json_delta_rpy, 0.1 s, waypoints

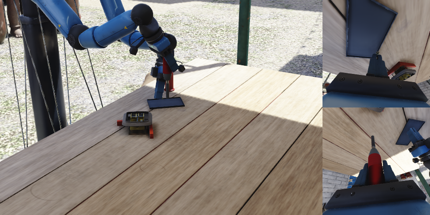R 704 -147 239, 25 42 -87, -86 51 0, 38. L 560 -20 49, 2 -39 -92, 76 -60 27, 3. Base. Camera 1514 -1475 740, -50 77 -39, 84 54 -2

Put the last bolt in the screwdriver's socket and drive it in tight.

{"right": {"position": {"x": -0.4, "y": -0.2, "z": 1.1}, "grip": 0.30}, "left": {"position": {"x": 5.8, "y": -8.5, "z": 2.1}, "rotation": {"roll": -5.6, "pitch": 5.8, "yaw": 11.7}, "grip": 0.00}, "base": {"forward": -0.4, "left": -0.1, "turn_left": 0.0}}
